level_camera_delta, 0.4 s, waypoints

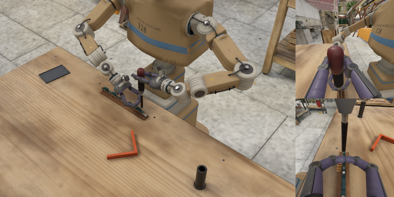R -61 1120 1194, 64 50 -58, -67 0 -75, 0, tips 0 -6 130, 0 5 130. L -38 932 1204, -67 12 73, 73 -3 68, 13, tips 0 -7 150, 0 -37 157. Base. Camera 1178, -1 67 74, 100 1 0

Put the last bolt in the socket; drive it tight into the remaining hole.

R500500500t500502498i500495497 L502506496500500500487t505449458i495563483 B500500500
